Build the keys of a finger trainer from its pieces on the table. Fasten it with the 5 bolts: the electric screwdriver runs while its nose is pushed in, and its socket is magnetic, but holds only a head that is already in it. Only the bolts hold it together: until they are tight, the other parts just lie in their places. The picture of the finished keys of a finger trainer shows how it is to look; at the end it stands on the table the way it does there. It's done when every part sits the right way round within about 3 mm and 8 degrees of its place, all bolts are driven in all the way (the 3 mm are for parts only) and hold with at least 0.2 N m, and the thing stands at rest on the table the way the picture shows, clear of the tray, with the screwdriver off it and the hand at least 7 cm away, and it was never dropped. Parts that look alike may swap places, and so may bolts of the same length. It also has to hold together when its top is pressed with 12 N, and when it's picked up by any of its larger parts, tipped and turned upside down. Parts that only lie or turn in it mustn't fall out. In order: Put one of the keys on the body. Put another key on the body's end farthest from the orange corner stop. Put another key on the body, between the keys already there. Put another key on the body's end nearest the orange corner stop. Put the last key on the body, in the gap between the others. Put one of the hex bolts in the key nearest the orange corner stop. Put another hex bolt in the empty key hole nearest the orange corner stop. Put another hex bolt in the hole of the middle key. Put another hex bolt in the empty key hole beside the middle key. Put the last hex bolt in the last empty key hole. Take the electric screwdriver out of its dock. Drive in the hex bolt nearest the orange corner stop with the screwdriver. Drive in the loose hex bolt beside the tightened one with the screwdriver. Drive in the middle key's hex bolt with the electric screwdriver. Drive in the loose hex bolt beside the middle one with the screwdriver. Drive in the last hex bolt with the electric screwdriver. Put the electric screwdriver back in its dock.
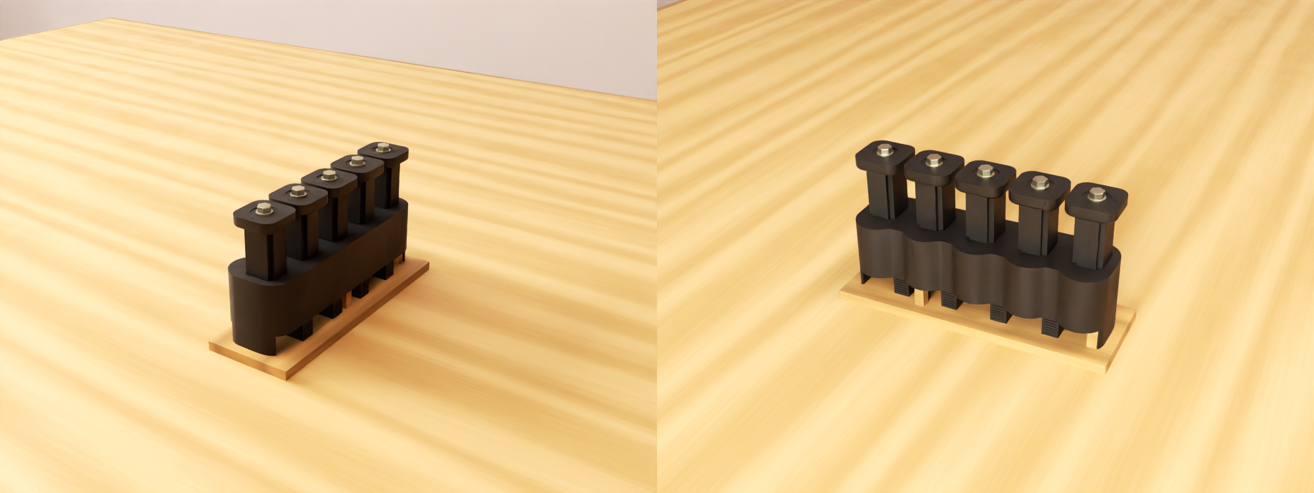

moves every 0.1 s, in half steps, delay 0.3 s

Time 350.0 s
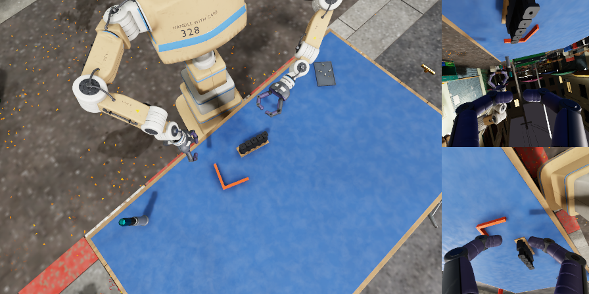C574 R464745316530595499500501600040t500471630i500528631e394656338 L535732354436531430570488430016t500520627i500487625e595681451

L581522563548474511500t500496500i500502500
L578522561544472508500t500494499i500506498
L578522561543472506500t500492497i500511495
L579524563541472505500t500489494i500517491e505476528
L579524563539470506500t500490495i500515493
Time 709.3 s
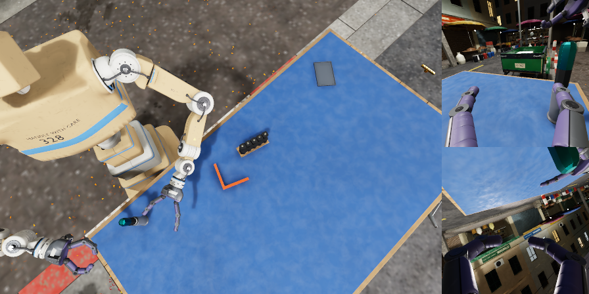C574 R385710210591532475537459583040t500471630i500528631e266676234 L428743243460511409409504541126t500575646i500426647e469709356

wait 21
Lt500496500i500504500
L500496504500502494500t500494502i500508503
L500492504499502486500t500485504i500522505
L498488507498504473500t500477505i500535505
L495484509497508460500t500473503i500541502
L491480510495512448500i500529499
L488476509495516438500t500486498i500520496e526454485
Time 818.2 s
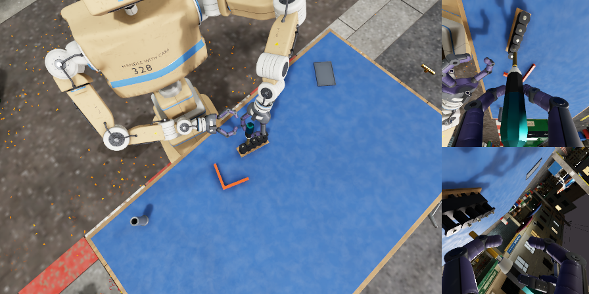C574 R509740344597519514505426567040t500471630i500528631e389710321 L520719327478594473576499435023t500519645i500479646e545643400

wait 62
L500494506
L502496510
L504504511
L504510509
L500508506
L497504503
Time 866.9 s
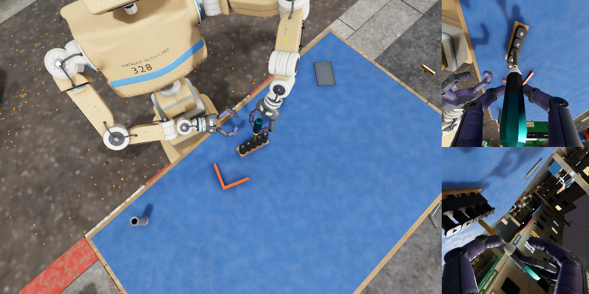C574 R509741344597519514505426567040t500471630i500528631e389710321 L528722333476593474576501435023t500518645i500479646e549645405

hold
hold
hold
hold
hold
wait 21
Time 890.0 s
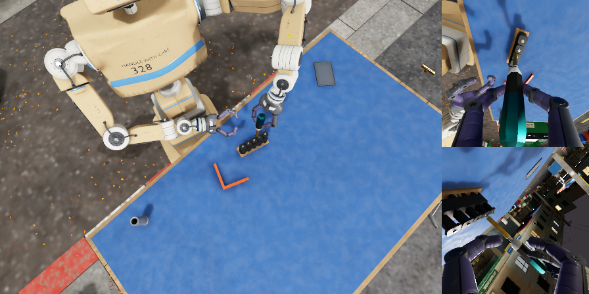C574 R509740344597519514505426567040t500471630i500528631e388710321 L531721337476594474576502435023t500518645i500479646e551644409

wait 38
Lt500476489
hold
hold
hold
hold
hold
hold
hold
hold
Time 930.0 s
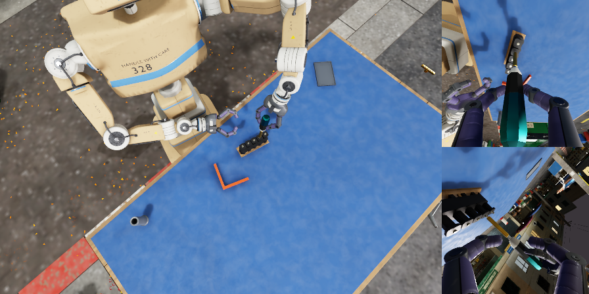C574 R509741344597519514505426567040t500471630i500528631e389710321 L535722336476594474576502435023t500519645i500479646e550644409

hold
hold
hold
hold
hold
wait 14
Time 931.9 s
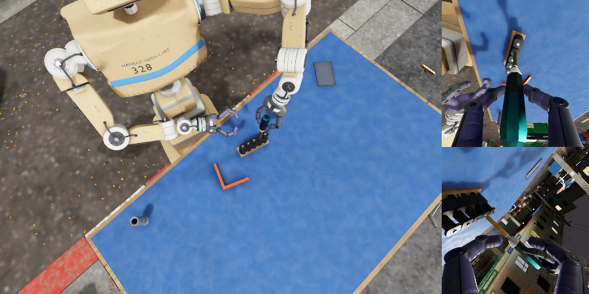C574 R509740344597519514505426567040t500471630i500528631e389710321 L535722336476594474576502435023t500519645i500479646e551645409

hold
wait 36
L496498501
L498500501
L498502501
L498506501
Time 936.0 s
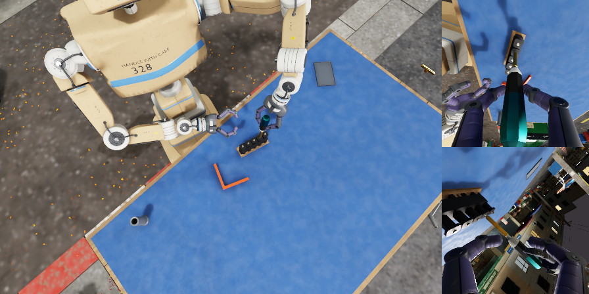C574 R509740344597519514505426567040t500471630i500528631e389710321 L535722336476594474576502435023t500519645i500479646e551645409

Li500538479
L497504503
hold
hold
hold
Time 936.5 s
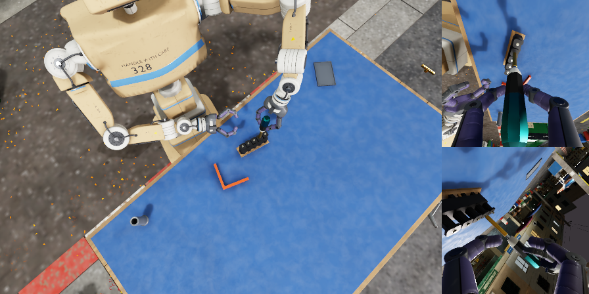C574 R509740344597519514505426567040t500471630i500528631e389710321 L535723336476594474576502435023t500519645i500479646e551645408

hold
hold
hold
hold
hold
hold
hold
hold
hold
hold
hold
hold
hold
hold
hold
hold
hold
hold
hold
hold
hold
hold
hold
Li500538480
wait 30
L496502501
L496504501
L497506503
L497508503
hold
L497506503
hold
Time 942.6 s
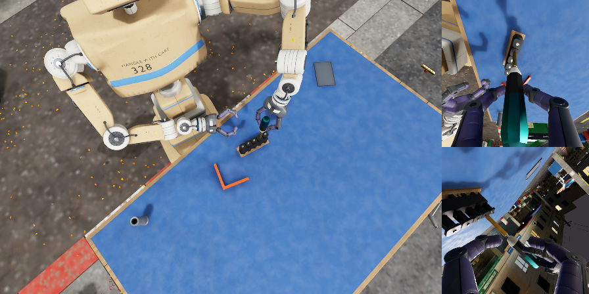C574 R509740344597519514505426567040t500471630i500528631e389710321 L535724335476594474576502435023t500519645i500479646e551646408

L498506505
L498506505
L497508503
L494508502
L495510504
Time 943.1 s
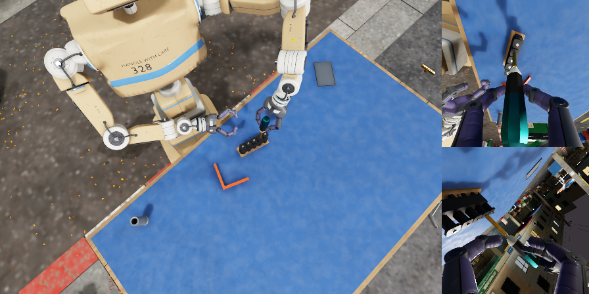C574 R509740344597519514505426567040t500471630i500528631e389710321 L535724336476594474576501435023t500519645i500479646e551646408

L497512503
L497512503
L497514503
L498516505
L498518505
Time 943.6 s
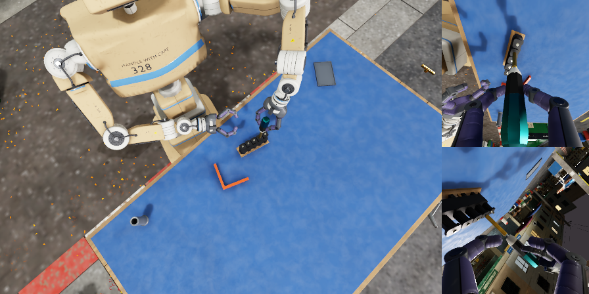C574 R509740344597519514505426567040t500471630i500528631e389710321 L535725335476593474576501435023t500519645i500479646e551646408

Lt500475488i500537481
L496518506
hold
L497518508
hold
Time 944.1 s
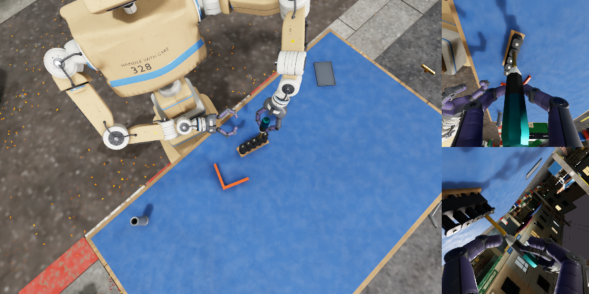C574 R509740344597519514505426567040t500471630i500528631e389710321 L535725335476593473576501435022t500519645i500479645e551647408

L498518507
L498520505
hold
hold
L497518508
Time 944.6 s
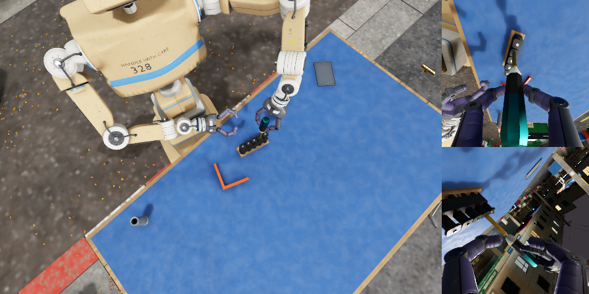C574 R509740344597519514505426567040t500471630i500528631e389710321 L535726335476593473576501435022t500518645i500479645e551647408

hold
hold
hold
L498516505
hold
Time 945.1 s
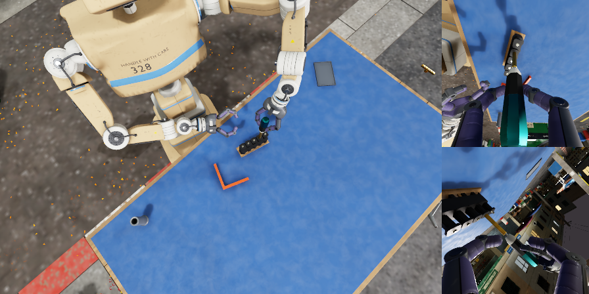C574 R509740344597519514505426567040t500471630i500528631e389710321 L535726335476593473576501435022t500518644i500479645e551647408

hold
hold
hold
hold
hold
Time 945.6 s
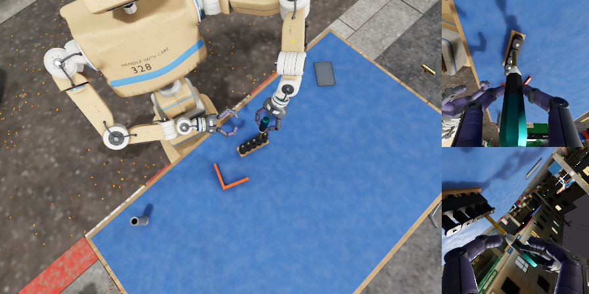C574 R509740344597519514505426567040t500471630i500528631e389710321 L535726335476593474576501435022t500518644i500478645e551647408

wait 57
L496514506
L490512502504500494500
L484510498506500489500
L472510494510500481500
L464510491512498476500
L457510485514500471500
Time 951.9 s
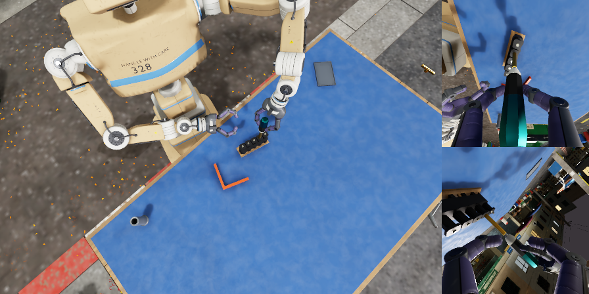C574 R509740344597519514505426567040t500471630i500528631e389710321 L534726335478594475576500435022t500518644i500478645e551647407

L454512482516500470500
L454512482517500472500
L459510484515500477500
L467504487509500484500
L478494494503500492500
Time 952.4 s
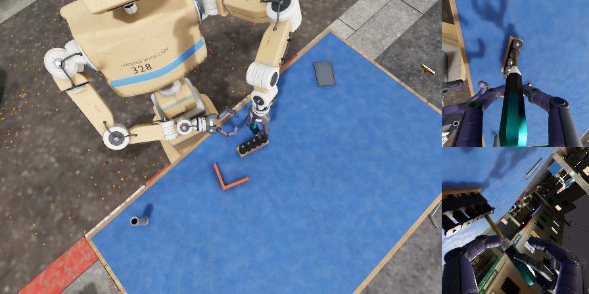C574 R509740344597519514505426567040t500471630i500528631e389710321 L525727331501599486575490435022t500518644i500479645e540642393

L491482499
L503470503498500505500i500539480
L525466514493500514500e535488540
L546470525487500522500
L561478534486500529500
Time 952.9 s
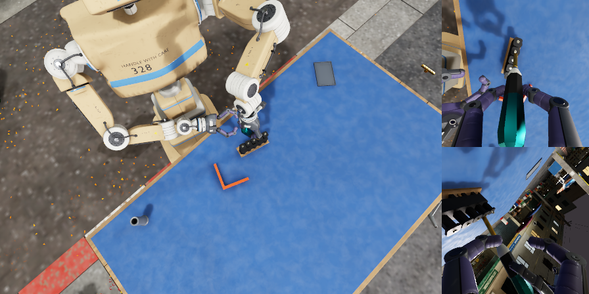C574 R509740344597519514505426567040t500471630i500528631e389710321 L520726328510599491574487434023t500518644i500478646e530640383

L565480534485500532500
L561484534486500529500
L550488529486500525500
L528492517491500514500
L510496509
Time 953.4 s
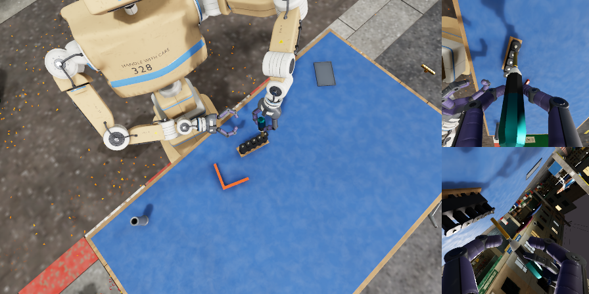C574 R509740344597519514505426567040t500471630i500528631e389710321 L534720335486597479576497435023t500518645i500479646e545641401

L499498503501498502500
hold
L496496501500500500500
hold
hold
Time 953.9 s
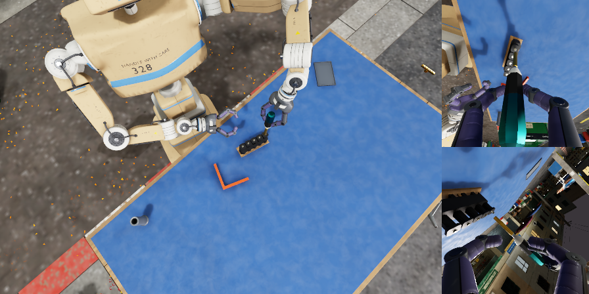C574 R509740344597519514505426567040t500471630i500528631e388710321 L540720338477594475577502436023t500518645i500479646e551644411

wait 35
Lt500476489
hold
hold
Li500538480
Lt500475488
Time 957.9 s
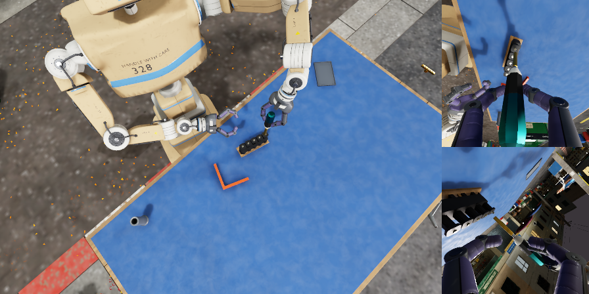C574 R509741344597519514505426567040t500471630i500528631e389710321 L540720338477594474576501435023t500518645i500479646e551644411

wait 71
Li500537481
hold
hold
hold
hold
hold
hold
hold
hold
hold
hold
L500496504
L506498509
L511500511
L513500510
L513500510
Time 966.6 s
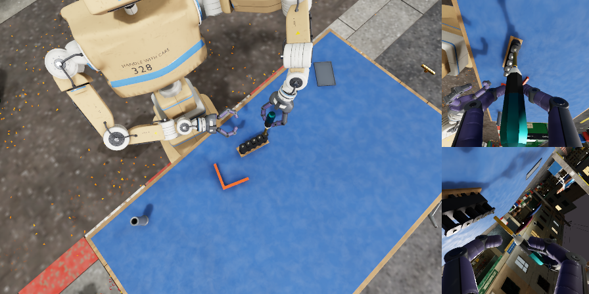C574 R509741344597519514505426567040t500471630i500528631e389710321 L540720338477594474576501435023t500518645i500479646e551644411

L511500511
L509502512
L503504507
L499506503
L496506500
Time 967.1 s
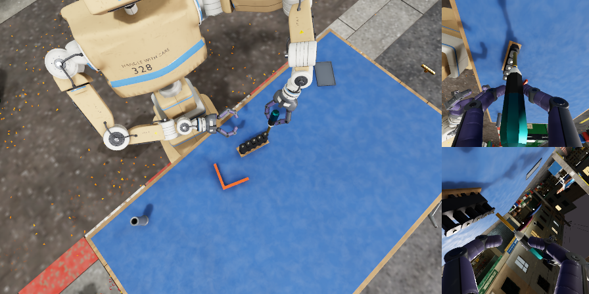C574 R509740344597519514505426567040t500471630i500528631e389710321 L544721341477594475576502435023t500518645i500479646e552645413

L494502500
L491498499
L491496499
L490496497e494494491
hold
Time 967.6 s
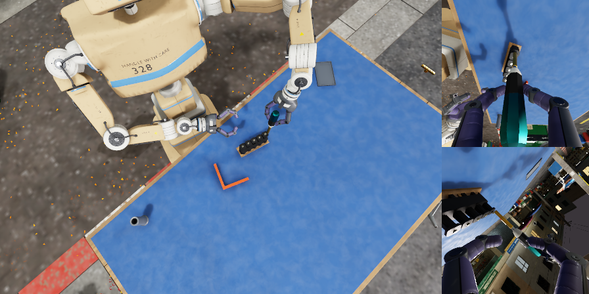C574 R509741344597519514505426567040t500471630i500528631e388710321 L544724341477594475576501435023t500518645i500479646e553647413

L494494500
hold
L496492501
L499490503
L499484503
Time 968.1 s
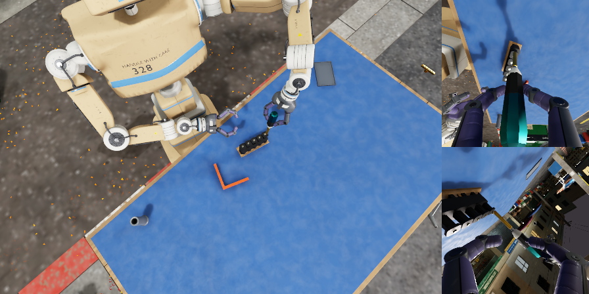C574 R509740344597519514505426567040t500471630i500528631e388710321 L543724340477594475576501435023t500518645i500479646e552646413

L496482500
L487480494
L481482490
L478486487
L480490488
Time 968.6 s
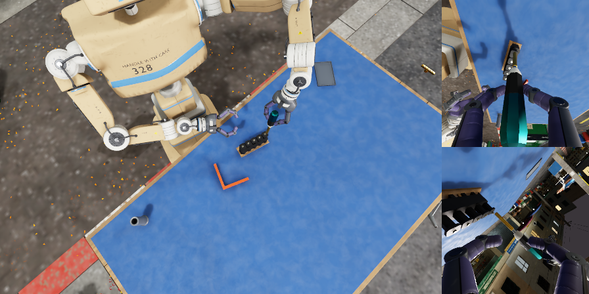C574 R509740344597519514505426567040t500471630i500528631e388710321 L543722340477594474576501436023t500518645i500479646e552645413

L487492494
hold
hold
hold
hold
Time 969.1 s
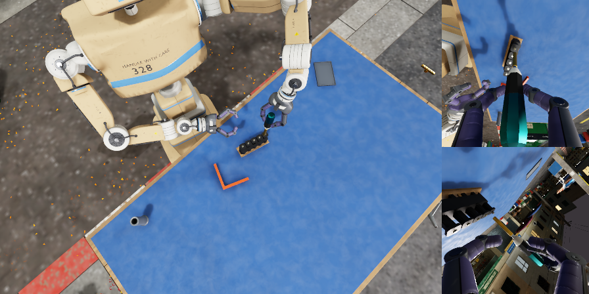C574 R509741344597519514505426567040t500471630i500528631e388710321 L539720337477594475576501435023t500518645i500479646e551644410

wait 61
L497496503
L500496506
L504496509
L506502510
L504512509
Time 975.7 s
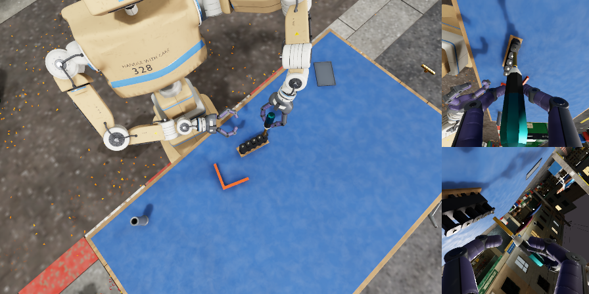C574 R509741344597519514505426567040t500471630i500528631e388710321 L540720337477594474576501435023t500518645i500479646e551644410

L500510506
L499502503
L498500501
hold
L497498503
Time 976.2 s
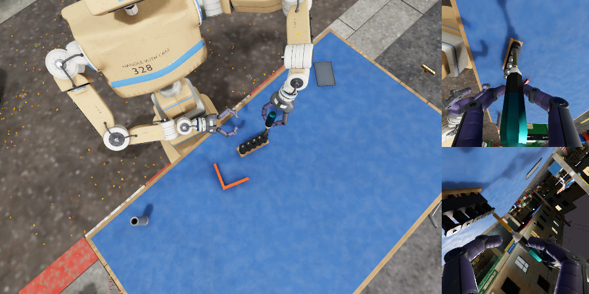C574 R509741344597519514505426567040t500471630i500528631e388710321 L541722339477594475576502435023t500518645i500479646e552645412

hold
hold
hold
hold
hold
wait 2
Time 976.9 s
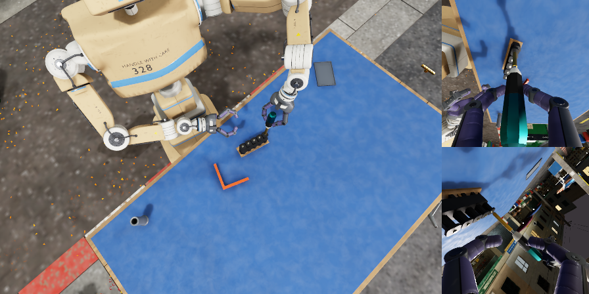C574 R509740344597519514505426567040t500471630i500528631e389710321 L541723339477594474576501435023t500518645i500479646e552645412

hold
hold
hold
hold
hold
hold
hold
Lt500474487
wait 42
L496500501
L496502500
hold
L498504501
hold
L496502501
Lt500475488
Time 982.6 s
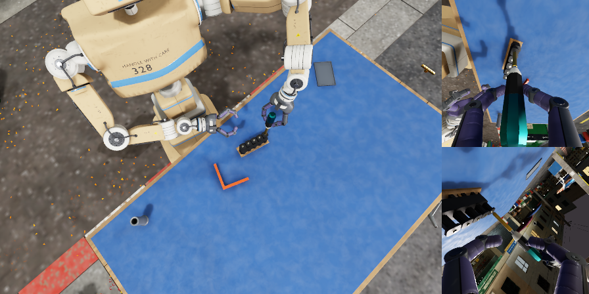C574 R509740344597519514505426567040t500471630i500528631e389710321 L541723339477594474576501435023t500518645i500479646e552646412

hold
hold
hold
hold
hold
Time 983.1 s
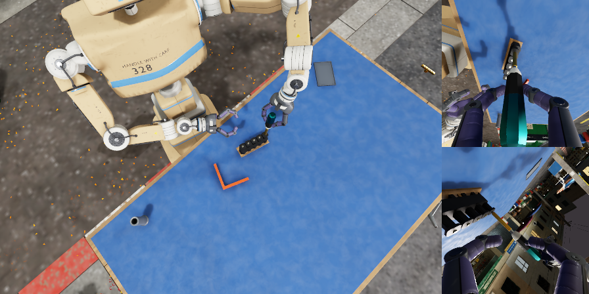C574 R509740344597519514505426567040t500471630i500528631e389710321 L541724339477594474576501435023t500518645i500479646e552646411

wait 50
L496500501
L496502501
L496504501
L496506501
L497506503
hold
L496504501
hold
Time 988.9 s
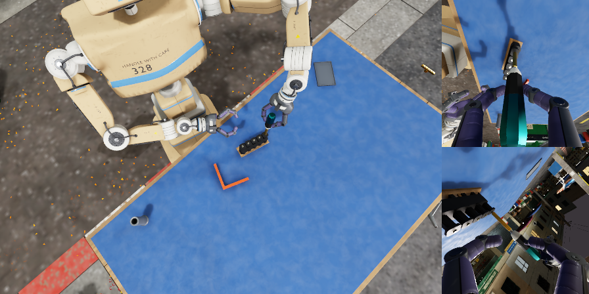C574 R509740344597519514505426567040t500471630i500528631e389710321 L541724339477594474576501435023t500518645i500479646e552646411

hold
hold
L497504503
hold
L497506503
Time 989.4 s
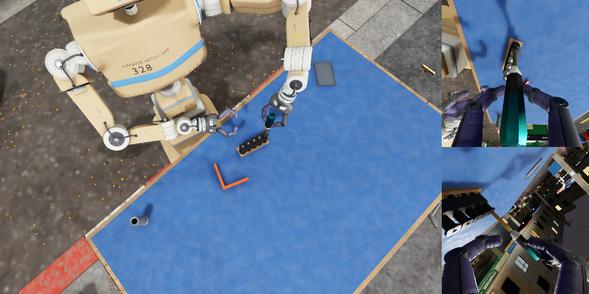C574 R509740344597519514505426567040t500471630i500528631e389710321 L541725339477594474576501435023t500518645i500479646e552646411

L496508501
L496508501
L497508503
L497510503
L497512503
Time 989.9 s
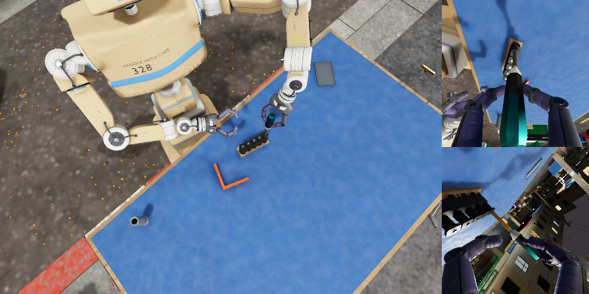C574 R509740344597519514505426567040t500471630i500528631e389710321 L541725339477594474576501435023t500518645i500479646e552647411

L499512503
L499514503
L497516503i500537482
Lt500476489i500538481
hold
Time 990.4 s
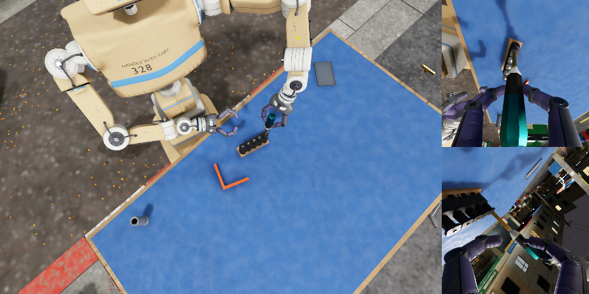C574 R509740344597519514505426567040t500471630i500528631e389710321 L541726339477594474576501435022t500518645i500479646e552647411

L497514503
hold
L495514504
hold
hold
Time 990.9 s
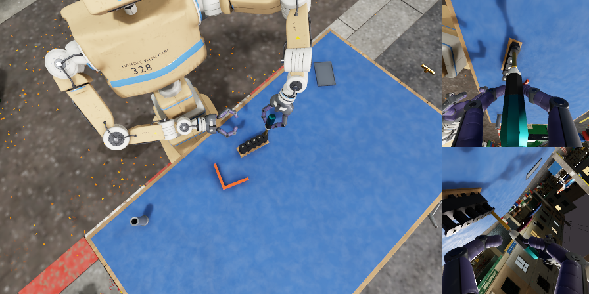C574 R509740344597519514505426567040t500471630i500528631e389710321 L541726339477594474576501436022t500518645i500479646e552647411

L498514505
hold
hold
hold
hold
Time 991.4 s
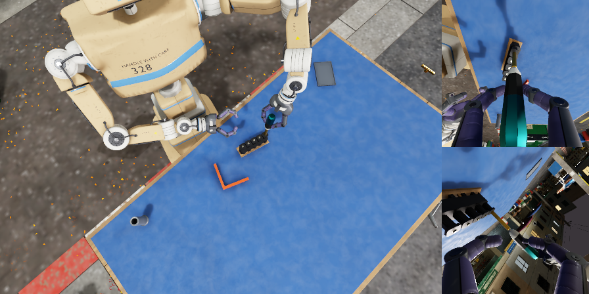C574 R509740344597519514505426567040t500471630i500528631e389710321 L541726339477594474576501436023t500518644i500479646e552648411

hold
hold
hold
hold
hold
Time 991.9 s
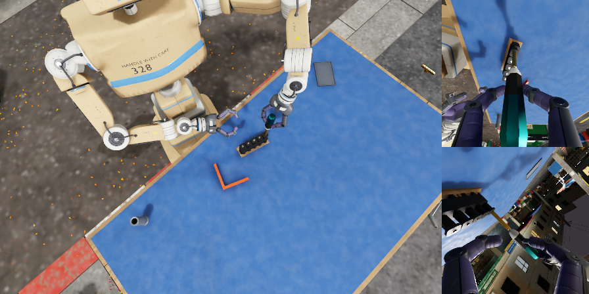C574 R509740344597519514505426567040t500471630i500528631e389710321 L541726339477594474576501436022t500518644i500479646e552648411

hold
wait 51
L493512503503500497500
L488510503503500492500
L480510497506500487500
L471508492508500482500
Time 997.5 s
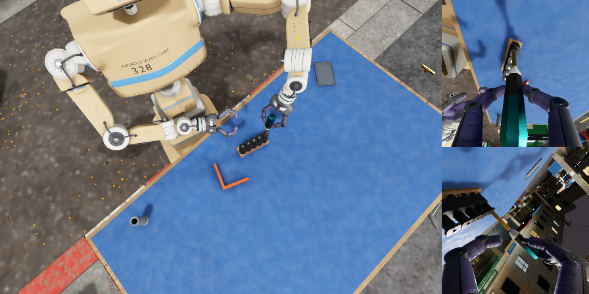C574 R509740344597519514505426567040t500471630i500528631e389710321 L541726339477594474576501435022t500518644i500479646e552648411

L465510488510500477500
L460510486513500473500
L457512483515500473500
L458516480516500474500
L464512484513500480500
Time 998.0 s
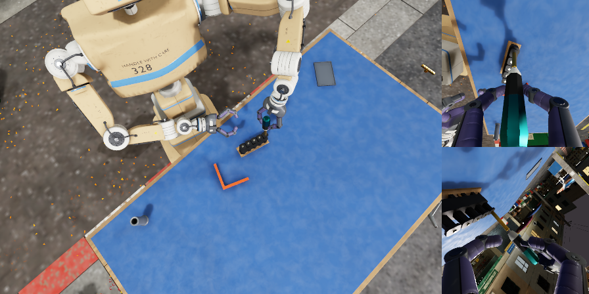C574 R509740344597519514505426567040t500471630i500528631e389710321 L538726337487597478576495435023t500518645i500479646e549645405

L470506488509500484500
L478496494
L487484499
L500472504498500505500
L510462509494500511500t500475488e517482528
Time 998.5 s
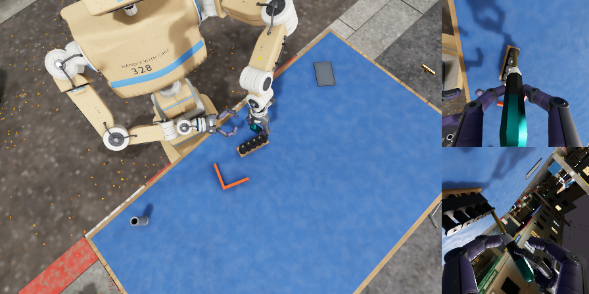C574 R508740344597519514505426567040t500471630i500528631e389710321 L528728332509599490574486434023t500518645i500479646e536641389

L524460518490500519500
L538460526486500525500
L546464529484500530500
L546464529484500530500
L537470524486500525500
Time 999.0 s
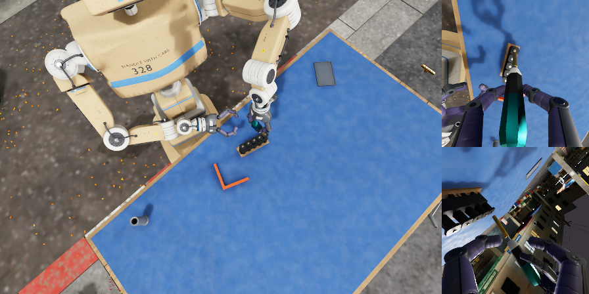C574 R509740344597519514505426567040t500471630i500528631e389710321 L530721334502599486575489435023t500518645i500479646e540638395

L526476518490500519500
L515482511494500511500
hold
hold
L496496501500500500500
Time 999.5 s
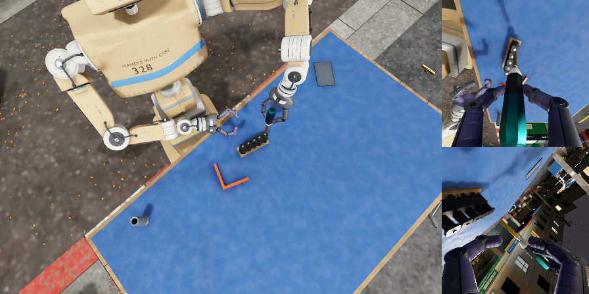C574 R509740344597519514505426567040t500471630i500528631e388710321 L541714340479594474576499436023t500518645i500479646e551641413

hold
hold
hold
hold
hold
